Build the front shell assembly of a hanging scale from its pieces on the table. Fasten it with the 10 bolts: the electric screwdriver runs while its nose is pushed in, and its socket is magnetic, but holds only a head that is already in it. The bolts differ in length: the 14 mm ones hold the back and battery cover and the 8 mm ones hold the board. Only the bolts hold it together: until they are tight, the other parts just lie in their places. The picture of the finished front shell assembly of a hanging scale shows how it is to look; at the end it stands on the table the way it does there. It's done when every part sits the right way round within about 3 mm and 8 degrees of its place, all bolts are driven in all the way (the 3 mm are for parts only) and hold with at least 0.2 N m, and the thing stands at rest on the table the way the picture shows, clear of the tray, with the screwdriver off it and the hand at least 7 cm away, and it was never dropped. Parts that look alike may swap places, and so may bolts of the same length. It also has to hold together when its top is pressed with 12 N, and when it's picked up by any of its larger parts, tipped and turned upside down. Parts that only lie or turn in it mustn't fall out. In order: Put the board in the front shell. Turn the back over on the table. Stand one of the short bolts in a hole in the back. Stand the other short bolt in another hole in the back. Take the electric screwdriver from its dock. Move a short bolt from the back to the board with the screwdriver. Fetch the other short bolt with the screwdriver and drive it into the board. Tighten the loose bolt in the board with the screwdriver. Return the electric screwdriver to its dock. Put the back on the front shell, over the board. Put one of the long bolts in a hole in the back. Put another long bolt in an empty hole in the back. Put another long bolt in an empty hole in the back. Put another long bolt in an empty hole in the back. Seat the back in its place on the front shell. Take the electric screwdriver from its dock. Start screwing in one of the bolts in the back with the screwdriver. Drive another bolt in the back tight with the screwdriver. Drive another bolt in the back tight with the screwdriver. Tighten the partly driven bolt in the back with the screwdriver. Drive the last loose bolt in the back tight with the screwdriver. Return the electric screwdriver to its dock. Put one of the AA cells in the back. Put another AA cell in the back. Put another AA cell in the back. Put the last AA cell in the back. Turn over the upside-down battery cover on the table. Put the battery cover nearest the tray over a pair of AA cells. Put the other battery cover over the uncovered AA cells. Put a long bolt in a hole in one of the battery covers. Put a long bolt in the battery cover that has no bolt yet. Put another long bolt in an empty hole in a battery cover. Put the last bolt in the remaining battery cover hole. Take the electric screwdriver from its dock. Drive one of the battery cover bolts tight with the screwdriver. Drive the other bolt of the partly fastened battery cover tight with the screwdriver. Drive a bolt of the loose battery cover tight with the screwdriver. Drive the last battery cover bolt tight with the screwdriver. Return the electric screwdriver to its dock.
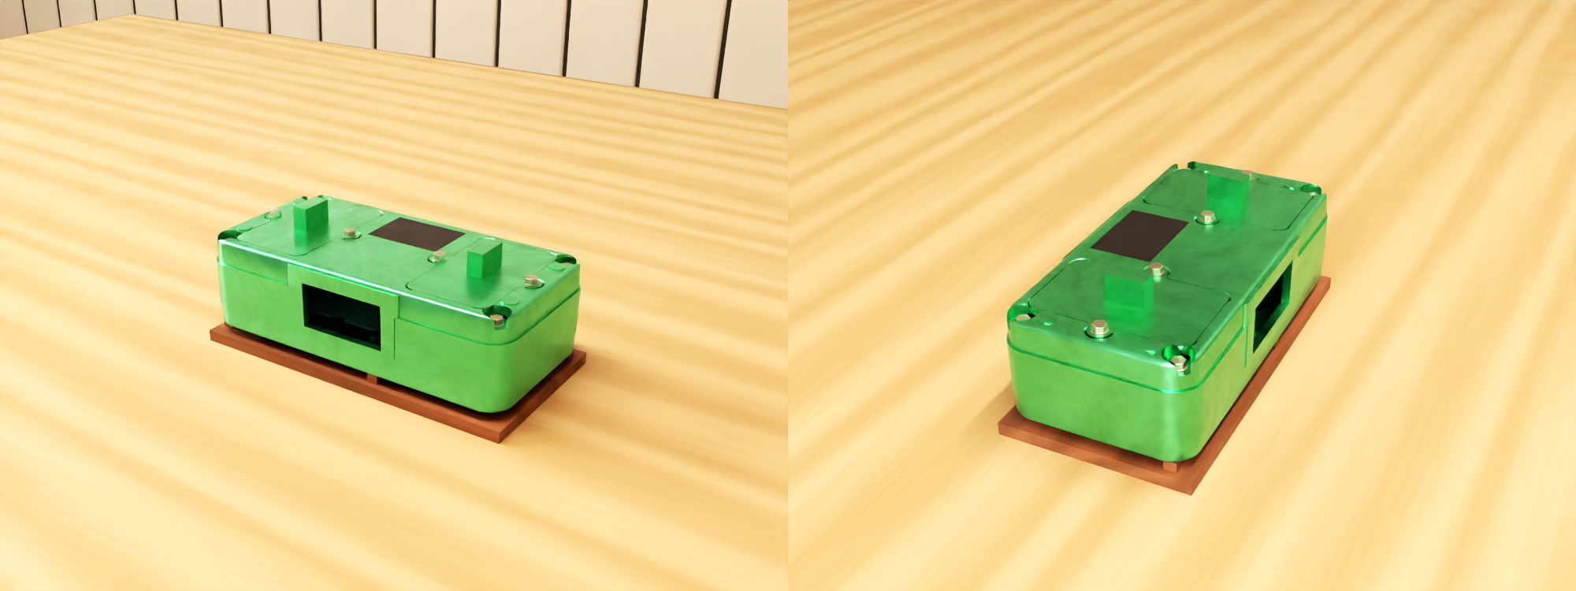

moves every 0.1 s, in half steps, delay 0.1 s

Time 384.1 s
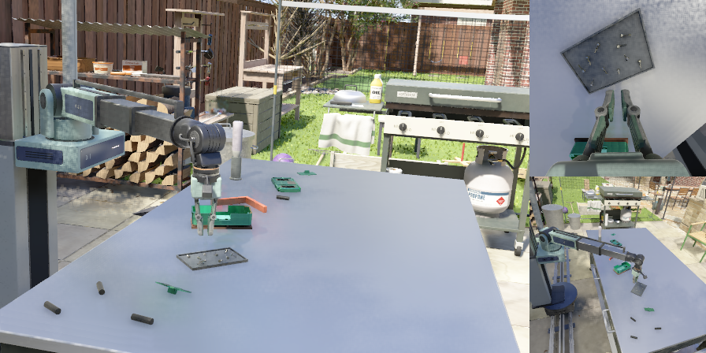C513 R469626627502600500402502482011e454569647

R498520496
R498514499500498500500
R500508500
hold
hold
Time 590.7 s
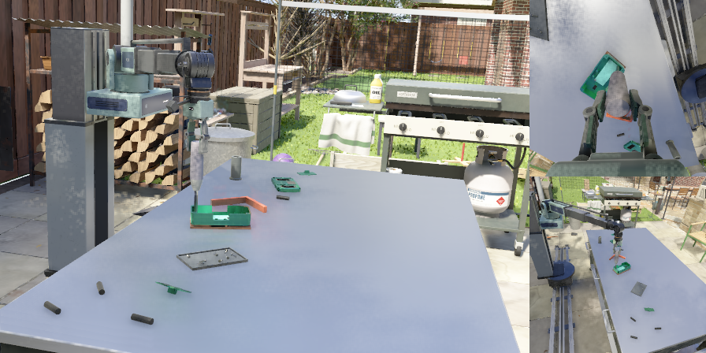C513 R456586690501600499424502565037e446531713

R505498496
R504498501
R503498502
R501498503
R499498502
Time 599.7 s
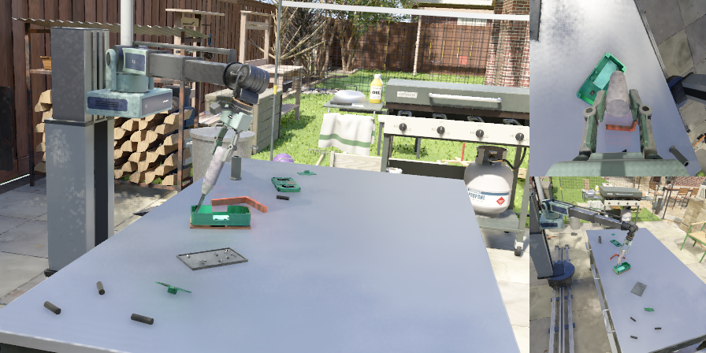C513 R473590691466594498428475565037e481537712

R476488500500500486500
R469484499500500483500
R464482500499500480500
R460478499501500477500
R462480499500500478500
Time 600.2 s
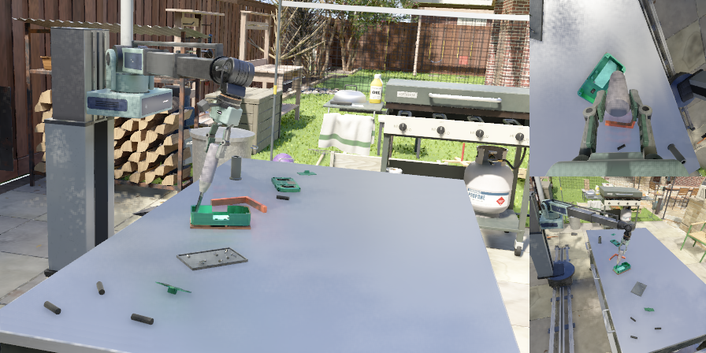C513 R468588690477597498426484565037e471534713

R476486500
hold
hold
hold
hold
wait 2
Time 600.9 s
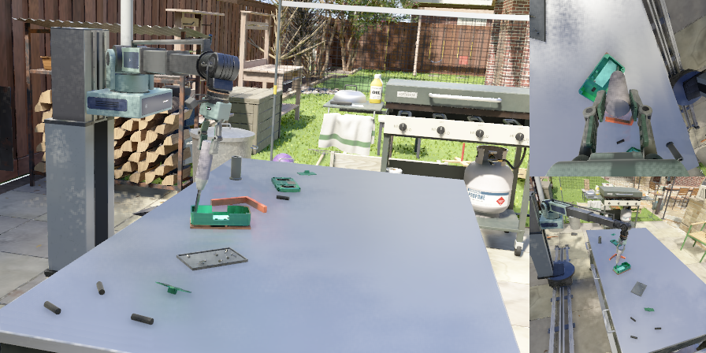C513 R464586690485599499425489565037e462531713

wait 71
R500492500
R500484500
R500468500
R499454502
R504446501
R508448498501500498500
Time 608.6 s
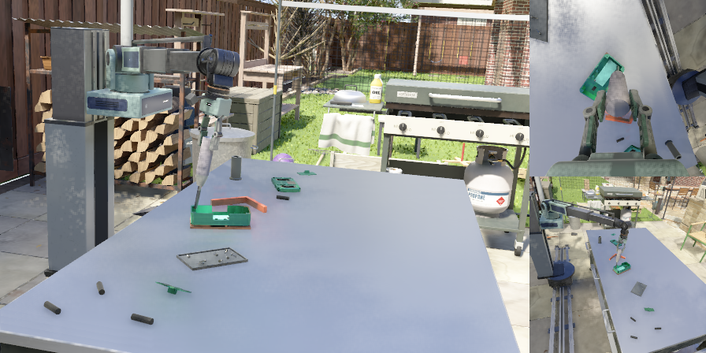C513 R464582690485599499425489565037e462527713

R523454494502500494500
R538462490501500488500
R556472485500500486500
R568484481500500483500
R566494482500500483500
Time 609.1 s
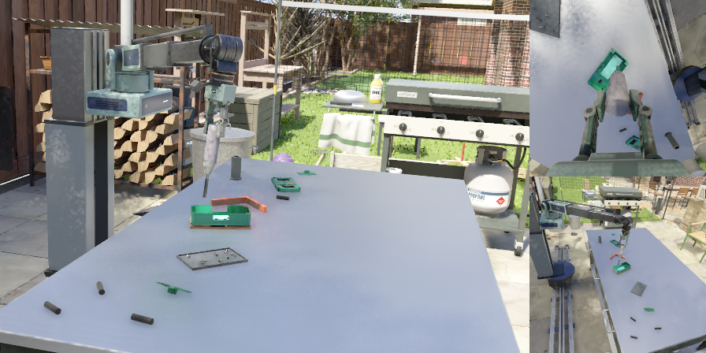C513 R469573689490600499424493565037e464519711

R554502484500502483500
R537512489
R522522493
R511524498499500497500
R503522499
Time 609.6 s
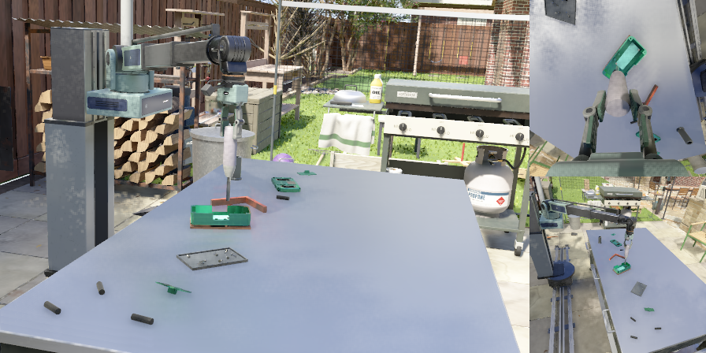C513 R480575686500600499424500565037e469520708

R500512500
R497506501
R500502500
hold
hold
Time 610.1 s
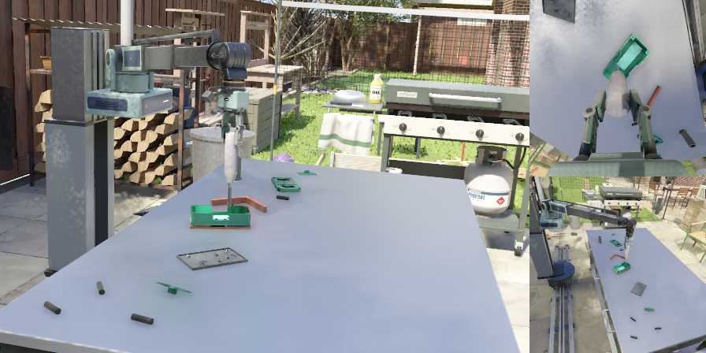C513 R481578686501600499424501565037e469523708

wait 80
R500498500
R498504499
R497514498
R497522498
R496526499
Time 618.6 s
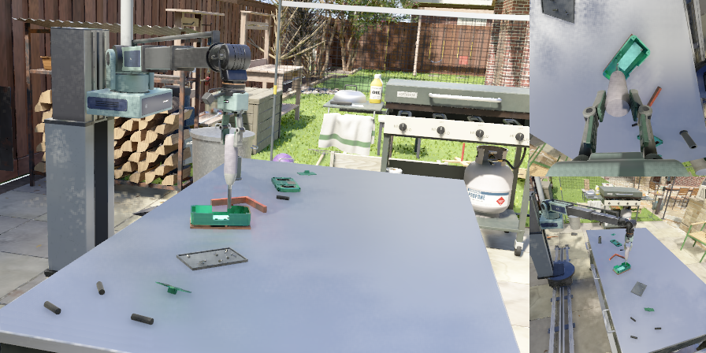C513 R480580685501600499424501565037e469524708

R497522501
R497518501
R500510500
R500506500
hold
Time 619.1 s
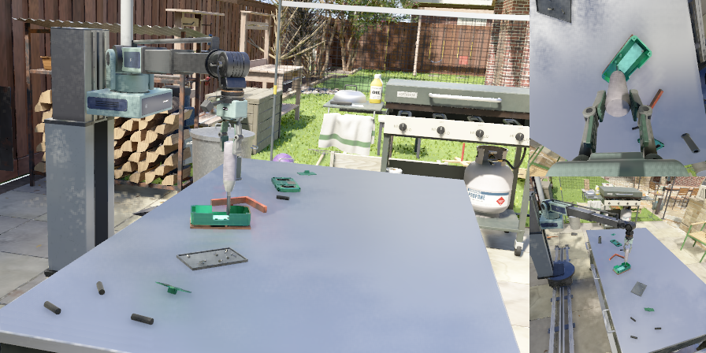C513 R480585685501600499424501565037e469529707

hold
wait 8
R500502500
R500508500
R500512500
R500514500
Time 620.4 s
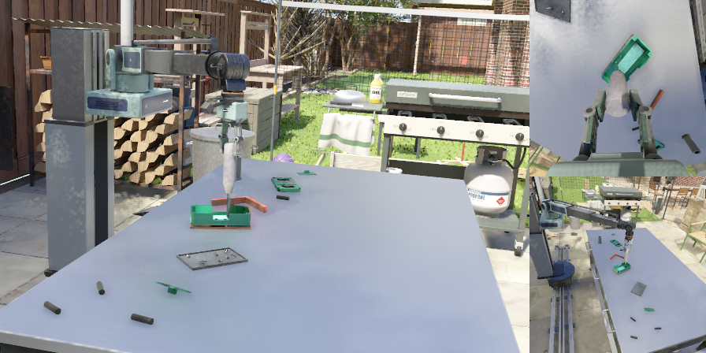C513 R480586685501600499424501565037e469530707

R500514500
R500518500
hold
hold
hold
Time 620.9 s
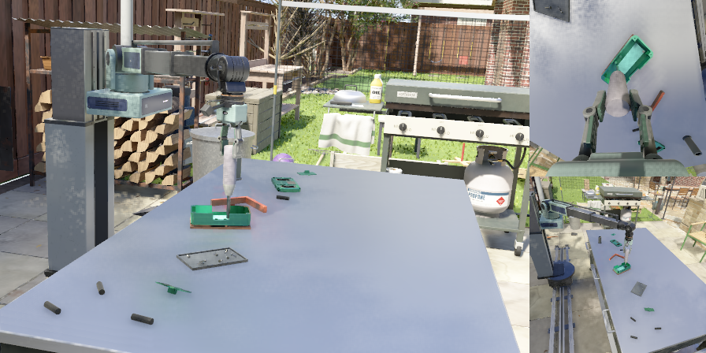C513 R480587685501600499424501565037e469531707

hold
hold
hold
hold
hold
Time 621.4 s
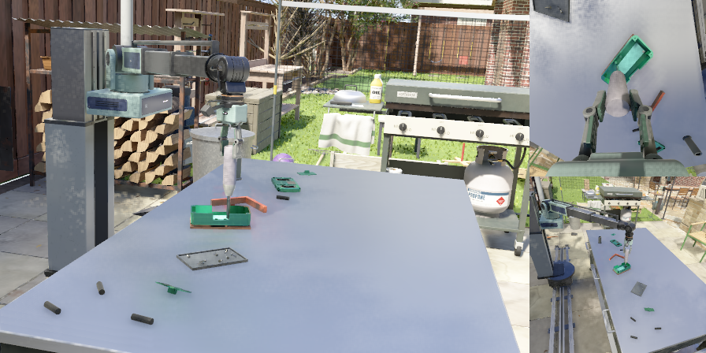C513 R480587685501600499424501565037e469532707

hold
hold
hold
hold
hold
